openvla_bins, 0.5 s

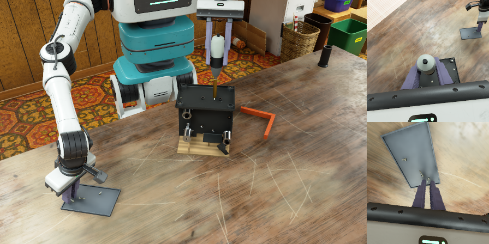R -328 213 975, -28 62 73, -54 53 -65, 12. L 94 -172 961, -6 100 6, -99 -7 10, 37. Base. Camera 798, -1 -78 -63

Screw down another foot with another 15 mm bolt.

127 130 131 128 128 128 0 128 130 129 128 128 128 53 128 128 128
